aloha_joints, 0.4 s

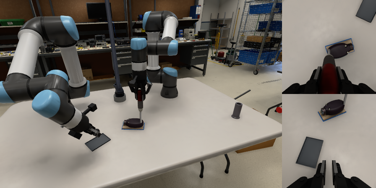R joints -1 20 98 94 66 -138, 555 -199 137, -38 41 -83, 74 67 0, 12. L joints 30 2 108 112 90 -9, 417 57 214, 3 -2 -100, -63 -78 0, 30. Camera 1144 -149 581, -87 25 -43, 30 95 -4
[0.526, 0.040, 1.884, 1.952, 1.568, -0.150, 0.35, -0.022, 0.349, 1.712, 1.632, 1.156, -2.416, 0.14]

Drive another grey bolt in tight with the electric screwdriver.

[0.529, 0.051, 1.877, 1.932, 1.579, -0.147, 0.24, -0.022, 0.349, 1.712, 1.633, 1.157, -2.415, 0.14]
